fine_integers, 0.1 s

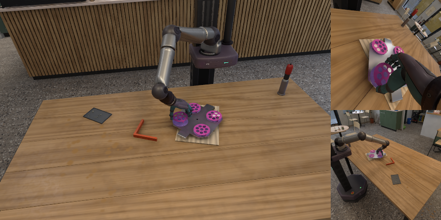R 499 -265 66, -2 0 -100, -34 94 1, 80, tips 15 -1 124, 21 93 126, 4 94 125, -13 90 121, -28 90 109. Base. Camera 1454 -401 877, -78 5 -62, 10 99 -4
49860,-26454,6612,5377,-30761,-52,8010,1536,-136,12428,2107,9298,12557,400,9450,12507,-1254,9020,12150,-2770,8973,10905,0,0,0

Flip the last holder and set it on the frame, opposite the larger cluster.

49876,-26461,6328,5376,-30764,-55,6568,1489,772,12512,2004,8921,12577,394,9031,12501,-1236,8965,12155,-2767,8970,10907,-1,6,0
